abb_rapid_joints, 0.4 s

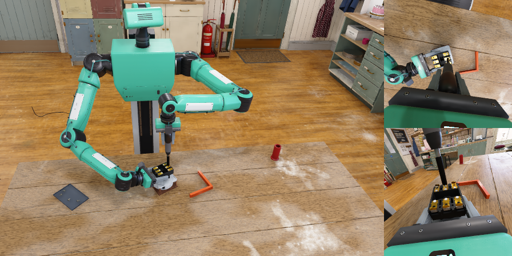R joints 43 20 -62 74 -58 71 -91, 522 56 83, -43 87 -26, 90 44 0, 66. L joints 84 32 -81 113 -92 98 -100, 504 89 268, -1 1 -100, 0 100 1, 34. Torso joints 663. Base. Camera 1636 -33 1166, -80 16 -58, 16 99 5
T_ROB_R: MoveAbsJ [42.7,20.2,-61.7,74.1,-58.2,70.7,-90.8], vmax, fine, tool0;
T_ROB_R: g_MoveTo 66.4;
T_ROB_L: MoveAbsJ [84.0,31.9,-80.5,112.7,-92.3,98.2,-99.8], vmax, fine, tool0;
T_ROB_L: g_MoveTo 34.0;
Set_torso [663.4];
Set_base [0.0,0.0,0.0];

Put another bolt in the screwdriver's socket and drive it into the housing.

T_ROB_R: MoveAbsJ [42.7,20.2,-61.7,74.0,-58.1,70.7,-90.7], vmax, fine, tool0;
T_ROB_R: g_MoveTo 56.3;
T_ROB_L: MoveAbsJ [83.4,31.9,-81.0,112.7,-93.1,97.7,-99.9], vmax, fine, tool0;
T_ROB_L: g_MoveTo 24.8;
